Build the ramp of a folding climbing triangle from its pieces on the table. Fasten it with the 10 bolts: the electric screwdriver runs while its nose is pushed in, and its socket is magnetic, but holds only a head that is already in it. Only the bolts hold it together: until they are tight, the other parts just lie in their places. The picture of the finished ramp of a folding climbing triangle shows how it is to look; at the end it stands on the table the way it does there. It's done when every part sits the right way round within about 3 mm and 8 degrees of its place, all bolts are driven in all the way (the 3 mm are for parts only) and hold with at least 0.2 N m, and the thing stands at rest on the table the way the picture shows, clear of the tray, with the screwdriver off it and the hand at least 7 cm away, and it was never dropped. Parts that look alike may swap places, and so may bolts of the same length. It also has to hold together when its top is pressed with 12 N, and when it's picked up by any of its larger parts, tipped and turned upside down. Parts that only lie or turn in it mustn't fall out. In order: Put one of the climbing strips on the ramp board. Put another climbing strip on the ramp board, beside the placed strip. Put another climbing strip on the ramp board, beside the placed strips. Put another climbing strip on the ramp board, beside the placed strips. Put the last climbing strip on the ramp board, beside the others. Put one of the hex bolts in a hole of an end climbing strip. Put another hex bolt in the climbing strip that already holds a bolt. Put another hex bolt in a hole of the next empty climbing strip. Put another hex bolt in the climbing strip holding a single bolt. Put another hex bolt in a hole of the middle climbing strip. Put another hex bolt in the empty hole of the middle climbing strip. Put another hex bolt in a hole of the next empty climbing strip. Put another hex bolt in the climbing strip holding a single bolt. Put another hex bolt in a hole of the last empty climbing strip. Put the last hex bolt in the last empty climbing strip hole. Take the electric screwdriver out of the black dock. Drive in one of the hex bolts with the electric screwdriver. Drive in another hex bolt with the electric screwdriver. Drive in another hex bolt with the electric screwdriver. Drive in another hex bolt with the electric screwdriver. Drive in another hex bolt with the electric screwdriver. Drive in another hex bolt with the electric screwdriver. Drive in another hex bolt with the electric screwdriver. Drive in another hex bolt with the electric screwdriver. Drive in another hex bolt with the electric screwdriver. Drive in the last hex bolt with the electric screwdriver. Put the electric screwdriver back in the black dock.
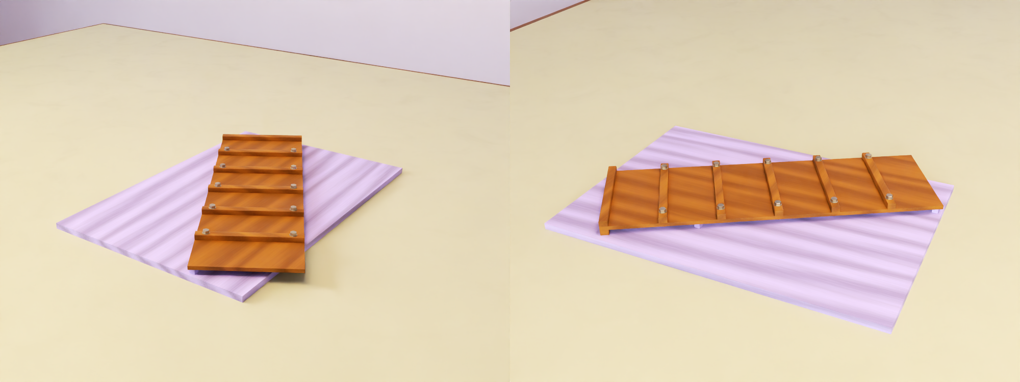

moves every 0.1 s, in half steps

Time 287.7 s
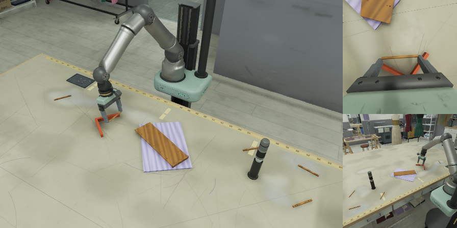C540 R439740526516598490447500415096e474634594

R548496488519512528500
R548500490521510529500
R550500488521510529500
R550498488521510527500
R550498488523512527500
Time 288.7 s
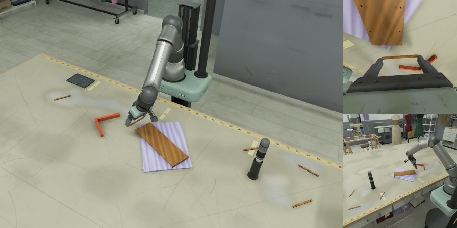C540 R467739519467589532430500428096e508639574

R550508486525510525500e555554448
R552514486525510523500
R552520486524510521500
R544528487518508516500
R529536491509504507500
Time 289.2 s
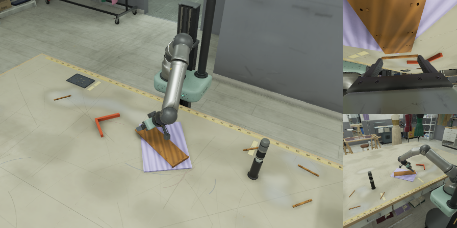C540 R480744515454572553424499435096e520655561

R513532495504502502500
R502518498
hold
R500500502
hold
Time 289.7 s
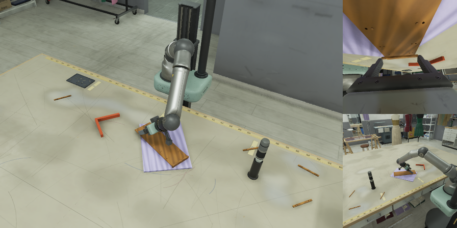C540 R482748515454570554423500436096e521659558

hold
hold
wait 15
R495502505500500498500
R493504509
R493506511
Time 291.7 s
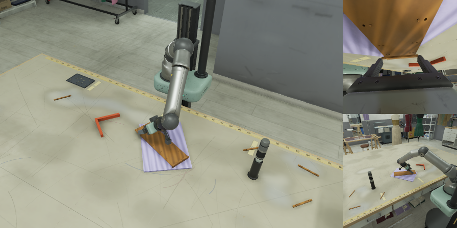C540 R481749516455571554423500436096e520658559

R493506509
R496506503
R498506500
R500506500
R500506500
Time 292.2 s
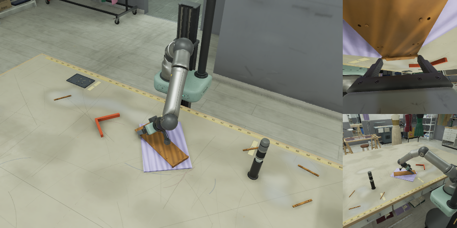C540 R480750517455571555423500436096e520658559

R500504500
R500504500
hold
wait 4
R500500500500500500514
hold
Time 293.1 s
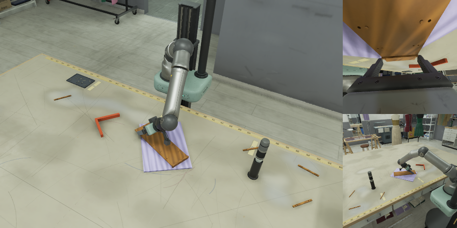C540 R480751517455570555423501436101e520658558

hold
hold
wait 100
R498492502
R491470505
R476452515496500498500
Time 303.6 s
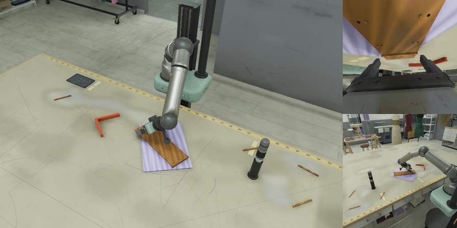C540 R479748517455570555423501436110e520657560

R450454526491502493500
R427464536484502486500
R417478540478502481500
R418486543474504481500
R416492542474504479500
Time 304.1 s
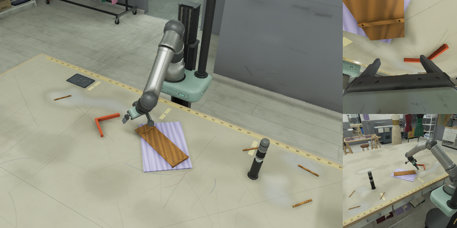C540 R461739527466584543422500437110e507640573

R416494544472504479500
R416496544472504479500
R418496543472504481500e448472550
R419496541472504481500
R419494539472502481500
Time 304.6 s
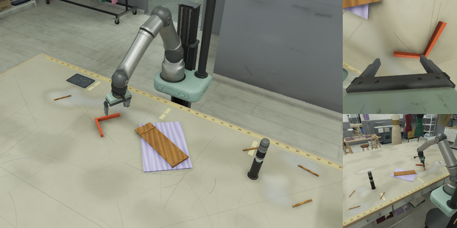C540 R438738538486597520420500440110e491631587

R415496540474502481500
R415496540474504481500
R415498540472504481500
R416500542472504481500
R416498542472504481500
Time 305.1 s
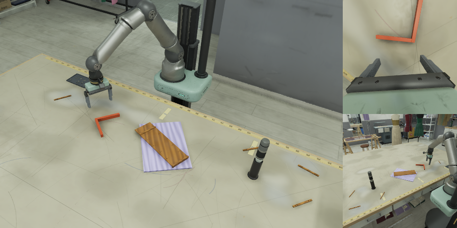C540 R414738550504600494418500443110e472631600

R416498542472504481500
R416496542470504480500
R416496542470504482500
R416498544472504483500
R418500543472504483500
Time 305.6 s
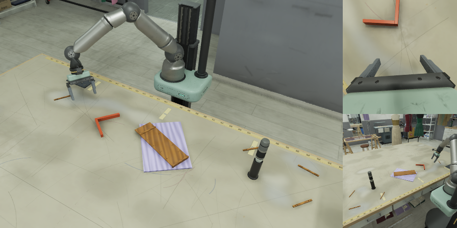C540 R391737561521592468416501446110e451640613

R416498544472504483500
R416496544470504482500
R414500542470504482500
R417504540474504485500
R421510537479502487500
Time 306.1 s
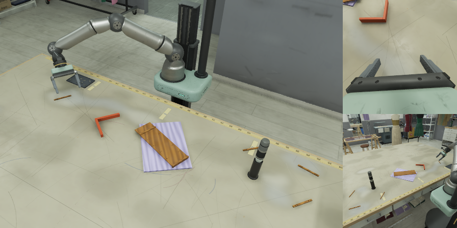C540 R368736573534576444414500448110e431661626

R433516534487502492500
R453524525
R472524513498500500500
R487516505
hold
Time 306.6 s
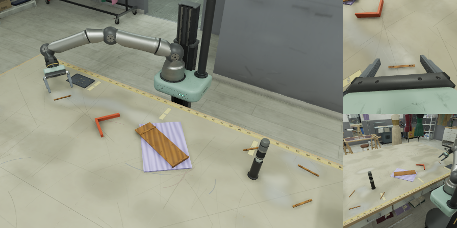C540 R356741579536571439414500449110e422680630

R500500498
hold
hold
R500500500
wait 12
R500508500
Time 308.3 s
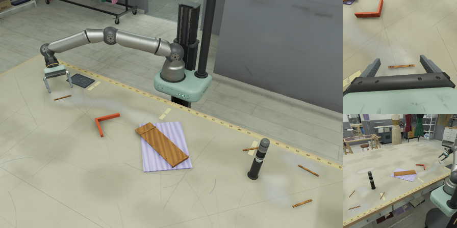C540 R356741579536571439414500449110e422680630

R498526500
R498542500
R498548500498502498500
R500544500
R498534502
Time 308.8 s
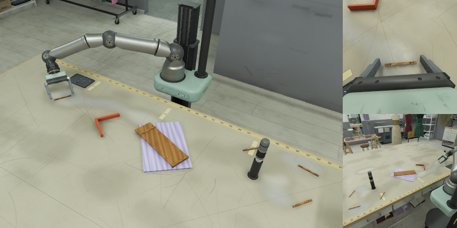C540 R356752579536570439414500450110e421686630

R500522502
R500512500
hold
R500502500
hold
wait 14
